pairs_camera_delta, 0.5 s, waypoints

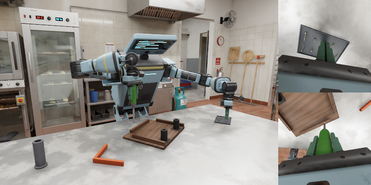R -32 27 964, 2 98 18, -68 14 -72, 34. L 594 166 1183, 1 98 19, -40 18 -90, 2. Base. Camera 421, -1 -98 -19

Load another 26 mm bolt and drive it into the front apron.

R: position x=-1 y=-13 z=-1 rotation rx=+0.0 ry=-0.4 rz=+0.1 grip=-10 | L: position x=-1 y=-30 z=-5 grip=+2 | base forward=+0 left=+0 turn_left=+0.0
